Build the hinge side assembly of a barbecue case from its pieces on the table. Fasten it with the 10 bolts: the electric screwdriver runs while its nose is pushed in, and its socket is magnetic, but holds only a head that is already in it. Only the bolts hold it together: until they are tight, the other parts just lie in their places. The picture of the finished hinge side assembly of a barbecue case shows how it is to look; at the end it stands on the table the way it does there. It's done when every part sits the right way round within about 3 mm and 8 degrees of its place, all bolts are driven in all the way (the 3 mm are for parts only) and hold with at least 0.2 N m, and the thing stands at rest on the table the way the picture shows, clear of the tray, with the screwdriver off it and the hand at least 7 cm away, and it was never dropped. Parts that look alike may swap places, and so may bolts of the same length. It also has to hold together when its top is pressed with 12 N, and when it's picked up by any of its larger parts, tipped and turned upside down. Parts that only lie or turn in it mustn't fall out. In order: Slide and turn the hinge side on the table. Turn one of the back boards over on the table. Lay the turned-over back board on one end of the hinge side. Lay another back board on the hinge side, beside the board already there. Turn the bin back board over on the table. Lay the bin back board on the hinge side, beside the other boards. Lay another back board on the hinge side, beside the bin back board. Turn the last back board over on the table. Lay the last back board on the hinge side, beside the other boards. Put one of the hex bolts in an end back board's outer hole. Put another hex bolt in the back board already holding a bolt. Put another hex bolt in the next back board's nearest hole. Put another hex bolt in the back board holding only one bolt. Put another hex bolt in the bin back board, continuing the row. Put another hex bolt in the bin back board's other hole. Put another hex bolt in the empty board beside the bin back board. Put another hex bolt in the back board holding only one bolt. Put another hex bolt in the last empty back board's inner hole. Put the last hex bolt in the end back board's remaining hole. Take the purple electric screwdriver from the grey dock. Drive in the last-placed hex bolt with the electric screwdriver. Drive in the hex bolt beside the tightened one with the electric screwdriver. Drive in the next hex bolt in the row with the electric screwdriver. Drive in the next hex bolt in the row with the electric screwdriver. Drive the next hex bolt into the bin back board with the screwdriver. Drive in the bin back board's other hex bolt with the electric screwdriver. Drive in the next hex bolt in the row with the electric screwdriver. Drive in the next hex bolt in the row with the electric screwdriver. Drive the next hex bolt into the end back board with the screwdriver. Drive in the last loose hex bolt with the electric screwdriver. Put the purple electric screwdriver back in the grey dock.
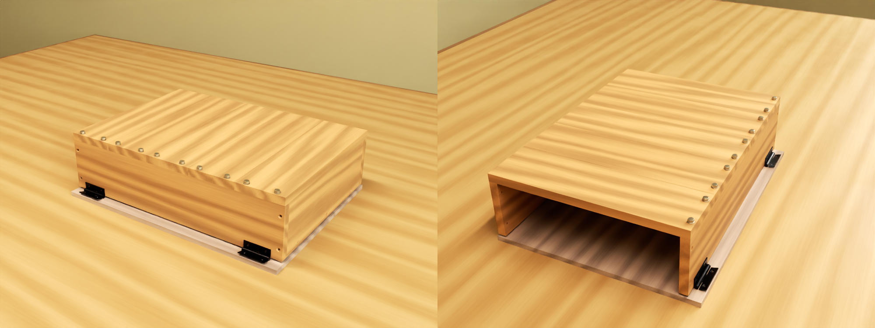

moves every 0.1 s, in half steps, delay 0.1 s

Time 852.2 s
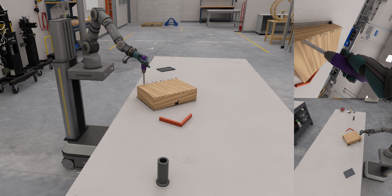C524 R498599594529544415594504534000t554581566i517529572m504523557e417528669

hold
hold
R500508500
hold
hold
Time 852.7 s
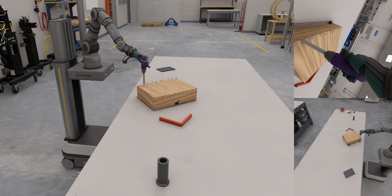C524 R498599594529544415594503534000t554581566i517529572m504523557e417528669

hold
hold
hold
hold
R500508500
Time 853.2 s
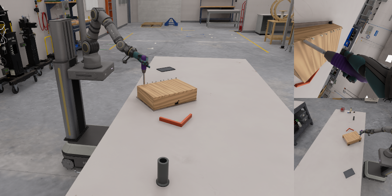C524 R498599595529544415594503534000t554581566i517529572m504523557e417528669

hold
hold
R500508498
hold
R500508498
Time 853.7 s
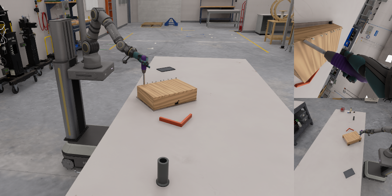C524 R498599595529544415594503534000t554581566i517529572m504523557e417528669

hold
hold
R500508500
hold
hold
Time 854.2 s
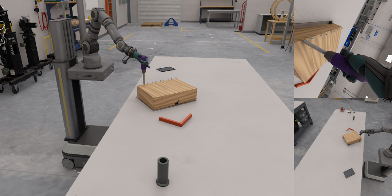C524 R498599595529544415594503534000t554581566i517529572m504523557e417528669

R500508498
hold
R500510498
hold
R500508500
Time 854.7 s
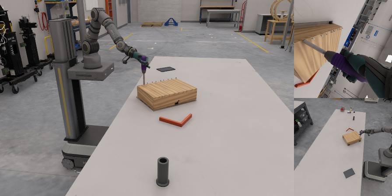C524 R498599594529544415594503534000t554581566i517529572m504523557e417528669

hold
hold
R500508498
hold
hold
